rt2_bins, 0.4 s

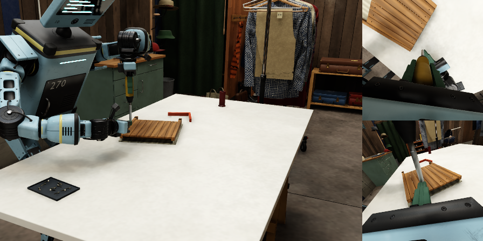R 507 -49 871, -3 99 -16, 100 3 0, 0. L 507 -36 1018, 0 1 -100, 65 -76 -1, 34. Base. Camera 1361 -1259 1328, -43 86 -29, 89 45 2

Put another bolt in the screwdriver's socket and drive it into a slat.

0 128 128 128 128 128 128 255 128 129 131 129 128 128 198 128 128 128
